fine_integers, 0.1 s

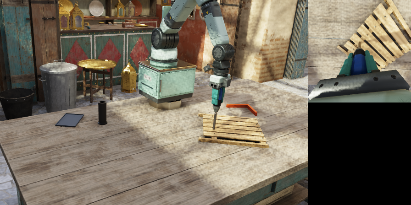R 430 -29 164, 0 0 -100, -22 98 0, 32. Camera 1391 -1048 645, -77 54 -35, 56 83 4
43001,-2890,16411,3443,-31218,17,3233

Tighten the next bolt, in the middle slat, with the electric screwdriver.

42944,-2896,16077,3426,-31234,26,2251
